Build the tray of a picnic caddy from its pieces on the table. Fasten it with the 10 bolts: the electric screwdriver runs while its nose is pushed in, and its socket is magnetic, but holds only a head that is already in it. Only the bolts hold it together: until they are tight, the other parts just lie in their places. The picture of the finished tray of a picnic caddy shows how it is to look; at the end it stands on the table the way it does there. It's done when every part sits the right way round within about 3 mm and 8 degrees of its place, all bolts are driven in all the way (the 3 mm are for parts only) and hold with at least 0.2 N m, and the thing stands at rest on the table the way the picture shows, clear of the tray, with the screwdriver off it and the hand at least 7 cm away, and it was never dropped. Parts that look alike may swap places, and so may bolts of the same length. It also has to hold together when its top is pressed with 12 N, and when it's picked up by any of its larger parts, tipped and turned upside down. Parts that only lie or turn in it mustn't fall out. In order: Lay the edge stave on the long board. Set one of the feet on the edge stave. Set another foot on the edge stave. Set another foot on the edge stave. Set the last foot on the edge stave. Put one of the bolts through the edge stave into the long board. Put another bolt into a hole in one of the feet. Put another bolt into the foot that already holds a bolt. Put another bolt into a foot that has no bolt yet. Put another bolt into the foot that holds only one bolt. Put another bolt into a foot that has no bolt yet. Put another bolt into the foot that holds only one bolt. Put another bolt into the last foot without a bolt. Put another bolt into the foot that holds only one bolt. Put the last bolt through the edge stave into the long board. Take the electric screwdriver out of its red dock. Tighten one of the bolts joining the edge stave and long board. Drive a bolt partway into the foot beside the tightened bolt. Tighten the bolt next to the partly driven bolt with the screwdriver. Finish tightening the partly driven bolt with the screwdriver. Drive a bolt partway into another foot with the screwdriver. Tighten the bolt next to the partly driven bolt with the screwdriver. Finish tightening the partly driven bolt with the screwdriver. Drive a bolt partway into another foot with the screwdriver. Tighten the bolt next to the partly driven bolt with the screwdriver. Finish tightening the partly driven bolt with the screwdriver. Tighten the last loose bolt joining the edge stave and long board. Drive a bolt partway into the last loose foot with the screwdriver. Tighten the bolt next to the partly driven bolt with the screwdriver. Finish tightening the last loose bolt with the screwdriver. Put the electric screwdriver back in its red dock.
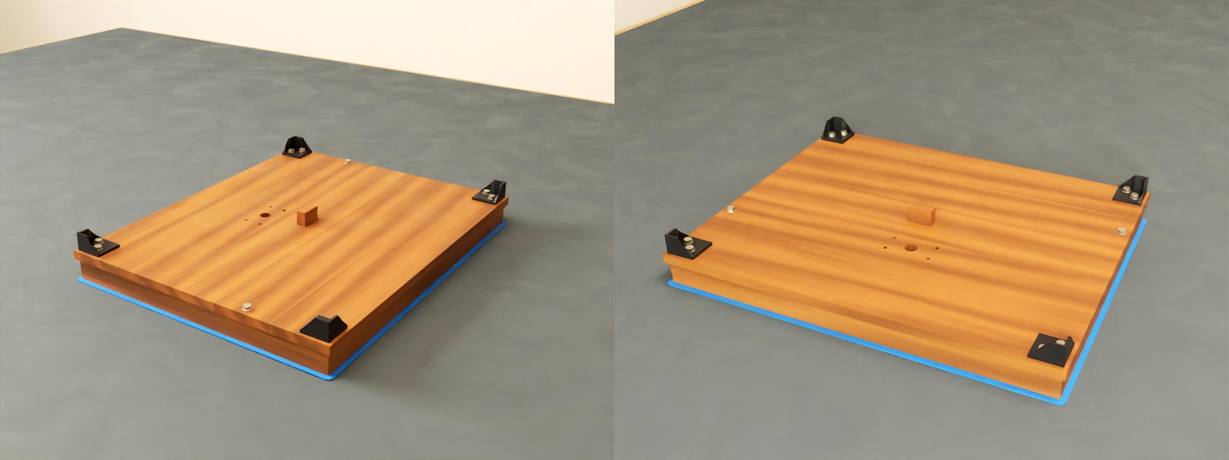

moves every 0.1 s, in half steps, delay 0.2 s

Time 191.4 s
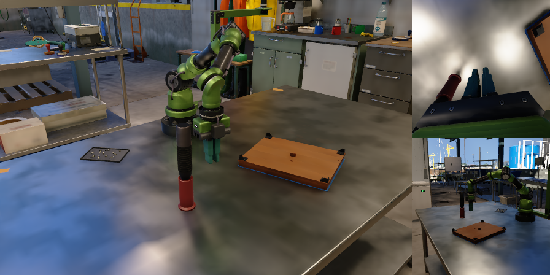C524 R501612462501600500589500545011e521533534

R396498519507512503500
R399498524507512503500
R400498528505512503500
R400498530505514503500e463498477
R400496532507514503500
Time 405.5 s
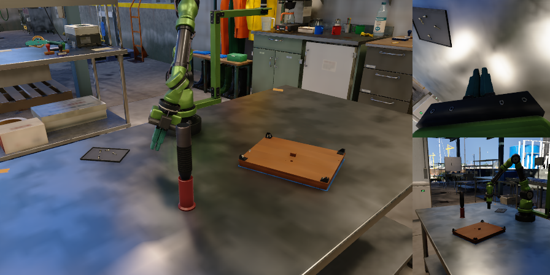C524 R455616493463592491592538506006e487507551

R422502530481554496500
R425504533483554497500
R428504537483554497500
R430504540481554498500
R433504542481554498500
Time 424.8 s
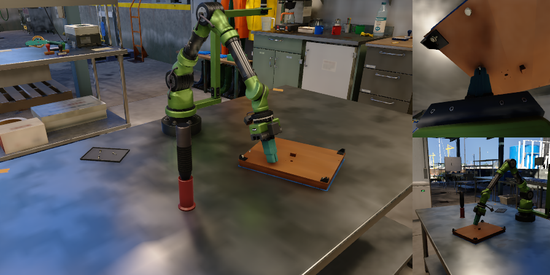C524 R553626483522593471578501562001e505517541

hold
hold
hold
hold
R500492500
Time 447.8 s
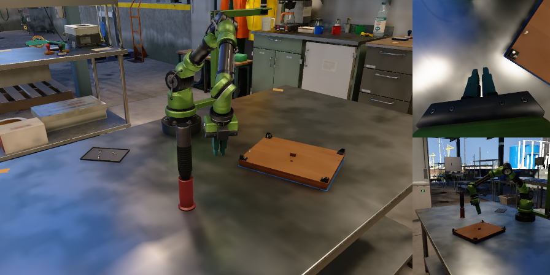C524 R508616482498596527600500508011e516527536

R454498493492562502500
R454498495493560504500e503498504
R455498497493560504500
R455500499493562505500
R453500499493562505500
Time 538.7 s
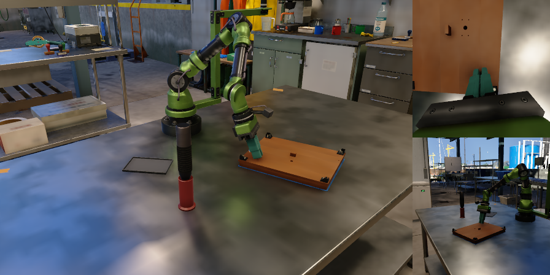C524 R543626492535593487463501407006e532528563

R500500500
hold
hold
R500496500
R500490500
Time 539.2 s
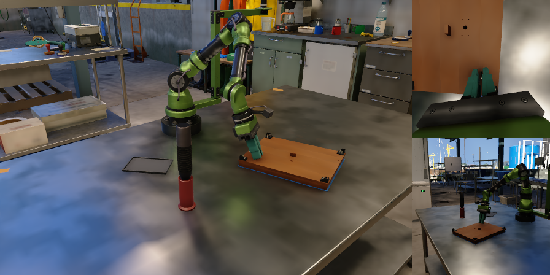C524 R543626492535593487463501407011e532528563

R500480500
R500466500
R500454500
R502446500e484480522
R502442500
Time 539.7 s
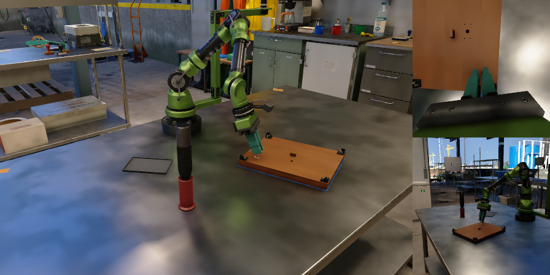C524 R543618492535593487463501407011e529525566

R500442500
R493448493496498503500
R471464479488494513500
R451472467481492518500
R439474459476490521500
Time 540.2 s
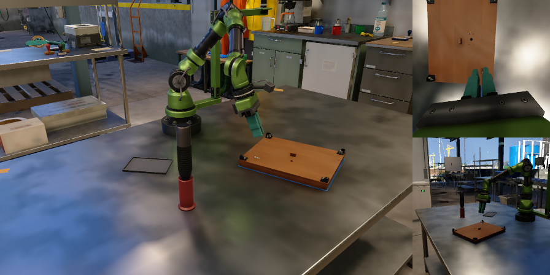C524 R541605491533593485464498407011e524520570

R436472454472488524500
R439466449471488526500
R443464448470488524500
R447462447470488524500
R451460447468486525500
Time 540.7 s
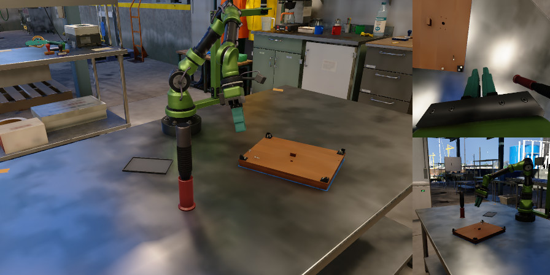C524 R523595477514591462480465409011e523519573

R455458448468484525500
R459454449468484525500e500500502
R466450450468484525500
R472448450466482525500
R478446451466480525500
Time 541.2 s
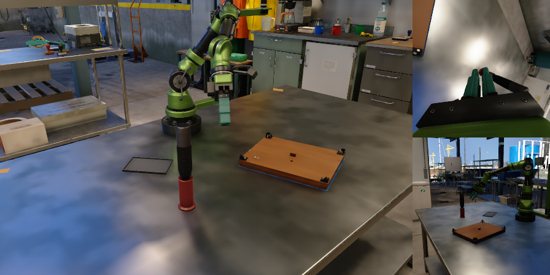C524 R511583463501578437505437422011e522518573

R485446456468478525500
R494446458468476525500
R503446463468474525500
R510446467468474525500
R519450474469472527500
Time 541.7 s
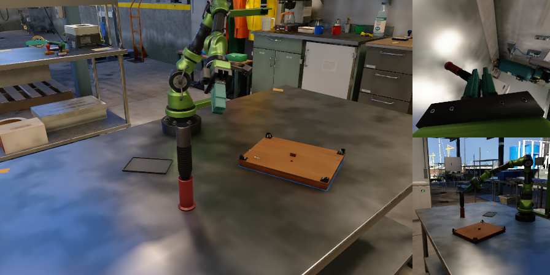C524 R508568451502555417536422449011e509510572

R526454479471470528500
R534456485472468526500
R543460491474466525500
R549466499477464527500
R556476505479464527500
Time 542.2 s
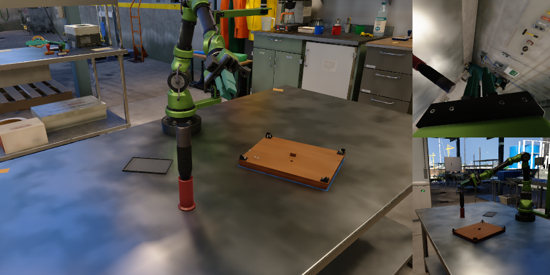C524 R515556446514535407563425482011e490504567

R559486511481464528500
R560496517485462529500
R560504523487462529500
R558514527489462529500
R555522532492462530500
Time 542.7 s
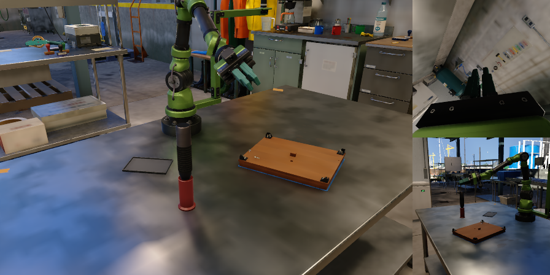C524 R533552449541526413582447523011e485503564

R552530537494464532500
R550538539496464531500
R545544542498464531500
R537550544500464531500
R532556547504466532500
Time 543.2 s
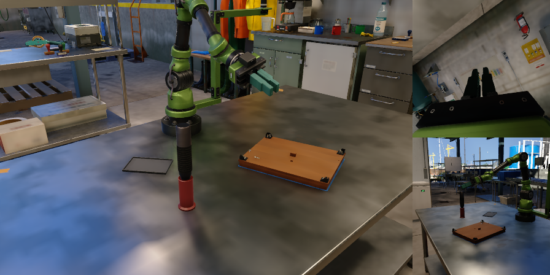C524 R546560458559535427581471551011e485503563

R526560548507468533500
R518562548507470533500
R510564549507470533500
R504564550509470533500
R495566548512472532500
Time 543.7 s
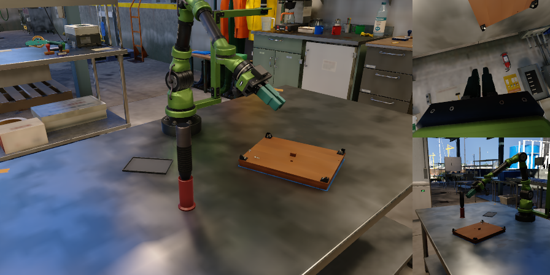C524 R553576471564557449567491574011e487504561

R487566549513474534500
R481564549513476536500
R472560546515478536500e526506499
R470556543514480532500
R471548540514482528500
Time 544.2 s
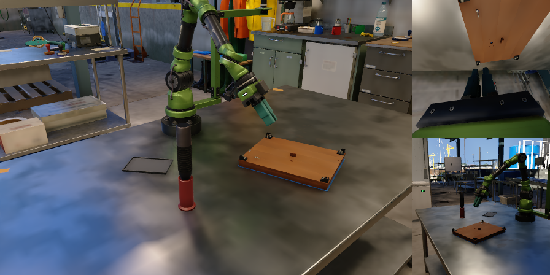C524 R550594485552581472548500588011e491505560

R475542529511488522500
R487538515505494513500
R495544505
R500554500
R500556498
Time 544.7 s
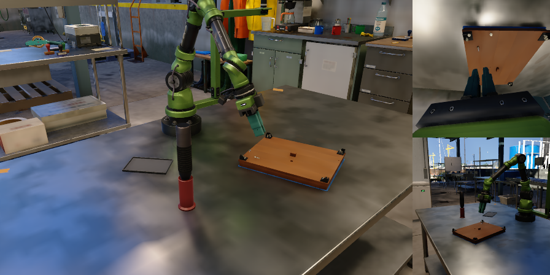C524 R544606492537592485537501593011e497507559

R500548500
R500534500
R498518498
hold
R500500500
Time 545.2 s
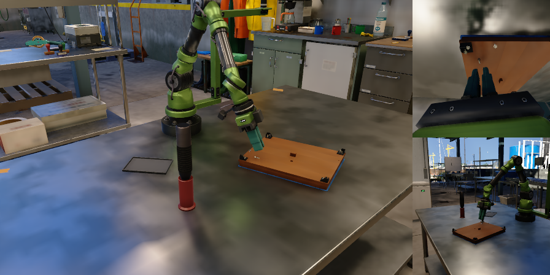C524 R544619492537592485537501593011e503511552

R502500500
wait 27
R500500500498500498500
R500502500495502487500
R498502502491502475500
R496502503488502472500e454494474
